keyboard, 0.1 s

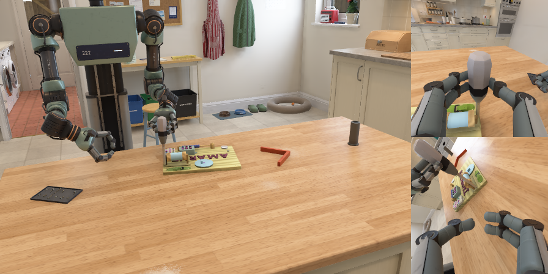R -370 512 1295, 77 57 28, -19 63 -75, 14, tips 0 -16 129, 12 15 130, -12 15 130. L -184 447 1339, -2 28 -96, -100 0 2, 27, tips 0 21 144, 12 -23 146, -12 -23 146. Base. Camera 617, -1 34 94, 100 4 0

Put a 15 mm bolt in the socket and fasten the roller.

L> f1 w1 x15
